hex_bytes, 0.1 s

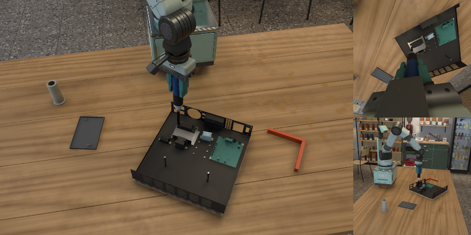R -11 664 673, -1 100 -1, 78 0 -62, 32. Camera 892, -2 76 64, 100 2 0

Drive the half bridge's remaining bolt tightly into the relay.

800800800800800800FD8
